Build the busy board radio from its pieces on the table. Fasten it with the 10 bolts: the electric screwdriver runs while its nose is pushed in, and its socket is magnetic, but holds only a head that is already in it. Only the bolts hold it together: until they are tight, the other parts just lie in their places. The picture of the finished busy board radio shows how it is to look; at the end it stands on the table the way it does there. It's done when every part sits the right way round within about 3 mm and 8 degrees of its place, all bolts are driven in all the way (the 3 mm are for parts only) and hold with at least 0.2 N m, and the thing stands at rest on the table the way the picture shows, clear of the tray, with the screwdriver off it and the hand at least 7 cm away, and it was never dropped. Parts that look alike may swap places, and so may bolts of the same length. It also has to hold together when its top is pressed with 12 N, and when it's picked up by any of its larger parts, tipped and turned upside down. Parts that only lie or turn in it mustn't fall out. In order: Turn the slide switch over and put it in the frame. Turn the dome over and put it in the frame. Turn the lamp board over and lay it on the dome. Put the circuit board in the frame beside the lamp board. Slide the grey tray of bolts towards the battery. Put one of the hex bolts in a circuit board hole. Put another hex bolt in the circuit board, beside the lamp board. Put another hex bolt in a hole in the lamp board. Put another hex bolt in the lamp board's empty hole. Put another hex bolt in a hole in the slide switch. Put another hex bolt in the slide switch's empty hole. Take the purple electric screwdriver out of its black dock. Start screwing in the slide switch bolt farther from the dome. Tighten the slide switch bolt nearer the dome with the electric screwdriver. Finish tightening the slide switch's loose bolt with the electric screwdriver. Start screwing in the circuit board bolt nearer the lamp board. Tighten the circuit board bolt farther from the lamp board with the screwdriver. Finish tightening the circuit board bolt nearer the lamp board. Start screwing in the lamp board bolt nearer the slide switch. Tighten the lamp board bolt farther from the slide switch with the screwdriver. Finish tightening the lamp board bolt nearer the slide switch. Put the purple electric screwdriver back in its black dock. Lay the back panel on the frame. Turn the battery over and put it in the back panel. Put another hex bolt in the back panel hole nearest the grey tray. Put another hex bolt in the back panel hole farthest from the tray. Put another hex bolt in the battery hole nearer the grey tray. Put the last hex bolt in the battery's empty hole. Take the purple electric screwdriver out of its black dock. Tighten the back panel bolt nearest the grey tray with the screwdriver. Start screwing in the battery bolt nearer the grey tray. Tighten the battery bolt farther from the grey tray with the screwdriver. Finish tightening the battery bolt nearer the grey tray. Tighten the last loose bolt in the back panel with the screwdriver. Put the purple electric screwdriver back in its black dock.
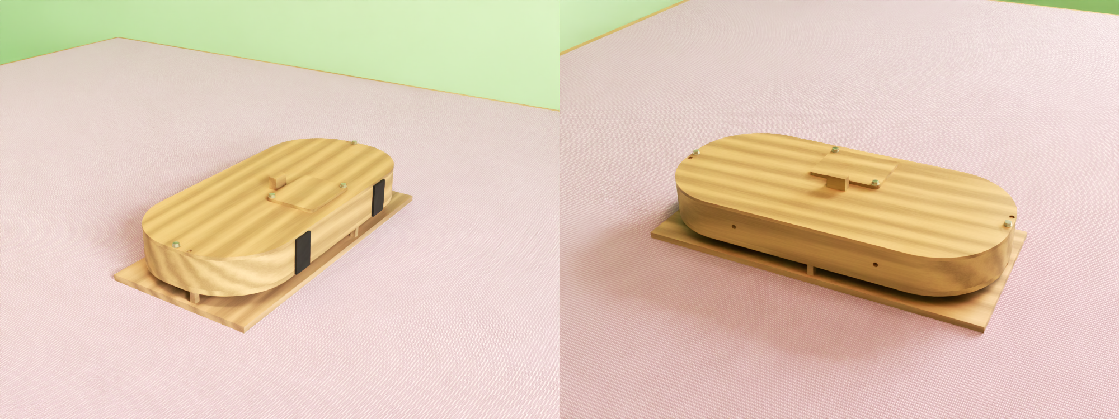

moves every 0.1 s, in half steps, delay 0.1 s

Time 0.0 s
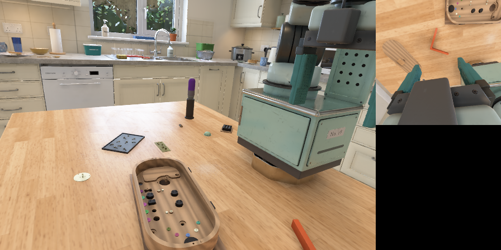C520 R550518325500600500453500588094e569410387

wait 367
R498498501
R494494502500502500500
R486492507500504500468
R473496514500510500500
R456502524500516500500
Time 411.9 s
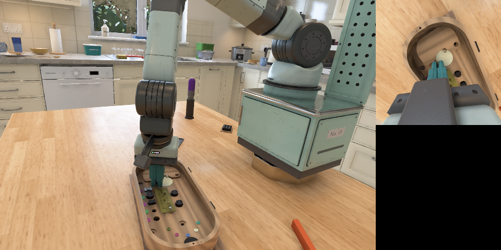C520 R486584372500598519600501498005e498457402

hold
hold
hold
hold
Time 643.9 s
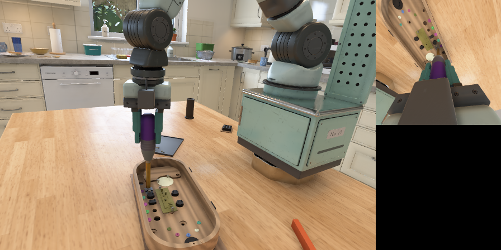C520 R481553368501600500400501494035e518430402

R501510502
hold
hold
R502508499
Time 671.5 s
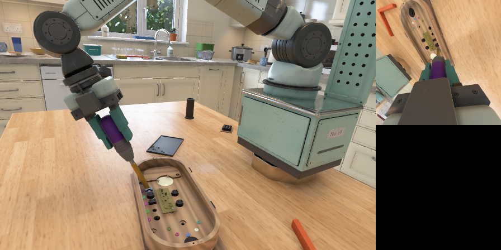C520 R467552363545589503411545494035e498457401

R530482500500496519500
R539480501500496523500
R549480502500498530500
R554482504499500534500
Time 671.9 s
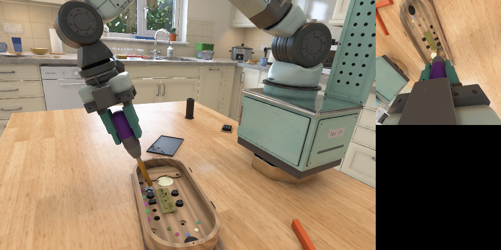C520 R473550364533594504406533492035e504445402

R556486501497500533500
R551488499496502531500
R540492500496502525500
R534492499496502518500
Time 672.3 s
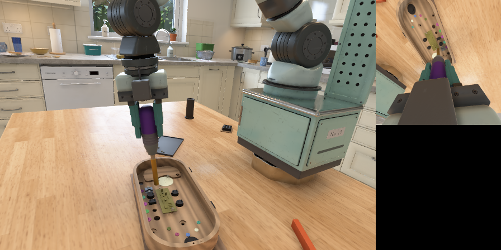C520 R484547364510599503401510493035e518429401

R520496501498502511500
R510498499
hold
R500498500500500500500
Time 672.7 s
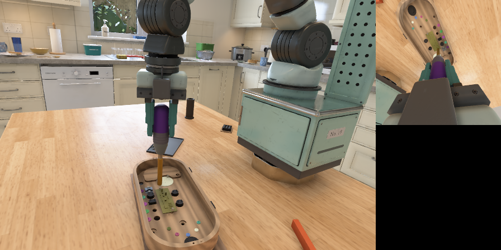C520 R489547364500600501400500494035e525424399

hold
hold
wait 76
R504500501501500504500
R508500499502500506500
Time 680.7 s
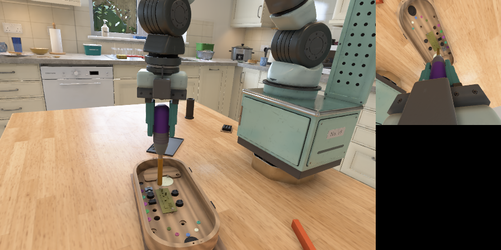C520 R489547364500600501400500494035e525424399

R510500499503500508500
R508500499503500508500
R508500499503500509500
R510500499503500509500
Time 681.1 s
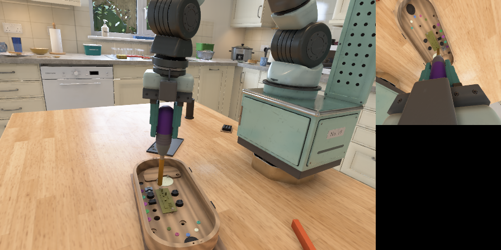C520 R491547364494600503400495494035e528423397

R510500499505500509500
R510500499505500507500
R509500497503500508500
R508502499503500508500
